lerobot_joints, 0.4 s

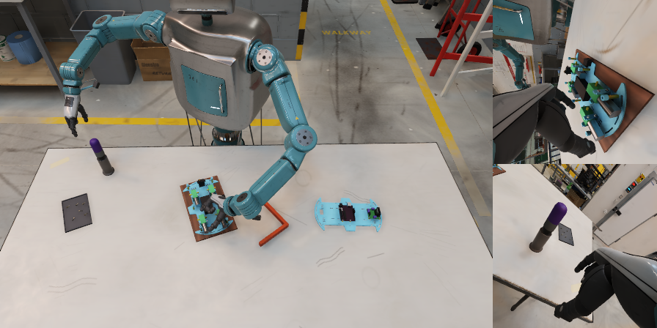R joints -7 74 5 110 72 -48 0, 446 -424 128, 1 0 -100, 95 31 1, 50, tips 15 3 124, 15 91 125, 6 43 74. L joints 52 48 -56 71 117 -68 -142, 527 245 61, 51 -39 -76, 61 79 0, 50, tips 15 -2 124, 15 -91 125, 7 -44 65. Torso joints 295. Base. Camera 1025 694 1148, -55 -32 -77, -49 87 -1
{"right_j1.pos": -6.7, "right_j2.pos": 74.4, "right_j3.pos": 5.0, "right_j4.pos": 110.3, "right_j5.pos": 72.2, "right_j6.pos": -48.4, "right_j7.pos": -0.1, "right_grip.pos": 52, "right_thumb_x.pos": 14.9, "right_thumb_y.pos": 2.7, "right_thumb_z.pos": 124.3, "right_index_x.pos": 14.8, "right_index_y.pos": 91.2, "right_index_z.pos": 125.4, "right_middle_x.pos": 6.5, "right_middle_y.pos": 43.2, "right_middle_z.pos": 74.1, "left_j1.pos": 52.3, "left_j2.pos": 48.1, "left_j3.pos": -56.0, "left_j4.pos": 71.0, "left_j5.pos": 117.5, "left_j6.pos": -67.6, "left_j7.pos": -141.9, "left_grip.pos": 52, "left_thumb_x.pos": 15.3, "left_thumb_y.pos": -2.4, "left_thumb_z.pos": 124.4, "left_index_x.pos": 14.8, "left_index_y.pos": -90.5, "left_index_z.pos": 125.2, "left_middle_x.pos": 6.6, "left_middle_y.pos": -44.1, "left_middle_z.pos": 65.3, "t1.pos": 294.5, "forward.pos": 0.0, "left.pos": 0.0, "turn_left.pos": 0.0}

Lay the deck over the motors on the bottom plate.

{"right_j1.pos": -6.5, "right_j2.pos": 74.4, "right_j3.pos": 4.8, "right_j4.pos": 110.2, "right_j5.pos": 72.1, "right_j6.pos": -48.5, "right_j7.pos": -0.1, "right_grip.pos": 52, "right_thumb_x.pos": 15.0, "right_thumb_y.pos": 2.3, "right_thumb_z.pos": 124.3, "right_index_x.pos": 14.7, "right_index_y.pos": 91.1, "right_index_z.pos": 125.4, "right_middle_x.pos": 6.5, "right_middle_y.pos": 43.2, "right_middle_z.pos": 74.2, "left_j1.pos": 54.4, "left_j2.pos": 53.8, "left_j3.pos": -53.4, "left_j4.pos": 80.3, "left_j5.pos": 118.0, "left_j6.pos": -69.8, "left_j7.pos": -134.3, "left_grip.pos": 53, "left_thumb_x.pos": 15.3, "left_thumb_y.pos": -2.1, "left_thumb_z.pos": 124.3, "left_index_x.pos": 14.8, "left_index_y.pos": -90.7, "left_index_z.pos": 125.2, "left_middle_x.pos": 6.6, "left_middle_y.pos": -43.8, "left_middle_z.pos": 73.8, "t1.pos": 294.5, "forward.pos": 0.0, "left.pos": 0.0, "turn_left.pos": 0.0}
